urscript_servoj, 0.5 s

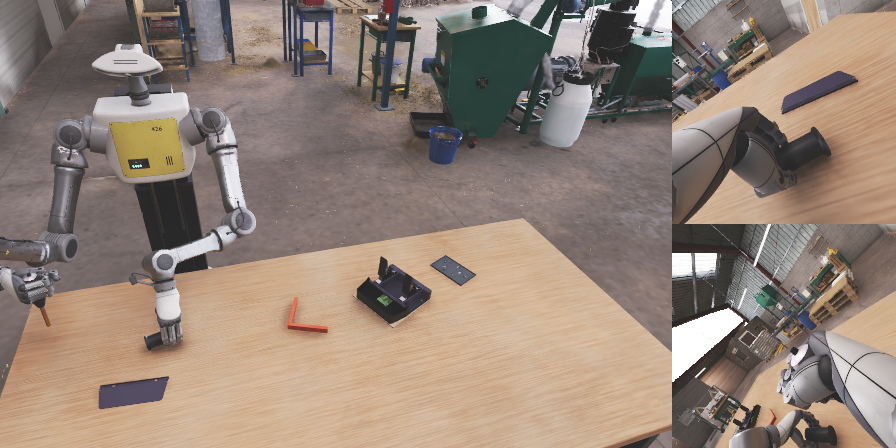R joints 28 17 23 102 86 -82 42, 660 -223 1072, -15 99 -5, 99 15 0, 0, tips 22 61 116, 21 38 77, 6 37 76, -10 33 71. L joints 40 13 -53 86 6 -81 72, 679 -6 791, 0 -7 -100, -99 -14 1, 30, tips 15 -29 134, 24 -75 135, 6 -75 136, -12 -75 132. Torso joints 731. Base. Camera 1692 187 1892, -77 26 -58, 30 95 4
servoj([0.4877, 0.2889, 0.4048, 1.7790, 1.5018, -1.4348, 0.7405]) # right
rq_move(255) # right
set_thumb([0.022, 0.061, 0.116]) # right
set_index([0.021, 0.038, 0.077]) # right
set_middle([0.006, 0.037, 0.076]) # right
set_ring([-0.010, 0.033, 0.071]) # right
servoj([0.7054, 0.2183, -0.9271, 1.4989, 0.1105, -1.4218, 1.2636]) # left
rq_move(181) # left
set_thumb([0.015, -0.029, 0.134]) # left
set_index([0.024, -0.075, 0.135]) # left
set_middle([0.006, -0.075, 0.136]) # left
set_ring([-0.012, -0.075, 0.132]) # left
set_torso([0.731])
set_base([0.000, 0.000, 0.0000])

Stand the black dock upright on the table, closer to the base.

servoj([0.4870, 0.2912, 0.4024, 1.7897, 1.4979, -1.4363, 0.7463]) # right
set_thumb([0.023, 0.069, 0.112]) # right
set_index([0.022, 0.047, 0.061]) # right
set_middle([0.006, 0.047, 0.063]) # right
set_ring([-0.010, 0.044, 0.057]) # right
servoj([0.6736, 0.2907, -0.8942, 1.6028, 0.1252, -1.4471, 1.2352]) # left
rq_move(217) # left
set_thumb([0.018, -0.058, 0.123]) # left
set_index([0.023, -0.058, 0.130]) # left
set_middle([0.006, -0.065, 0.132]) # left
set_ring([-0.012, -0.069, 0.130]) # left
set_base([0.000, 0.000, -0.0002])
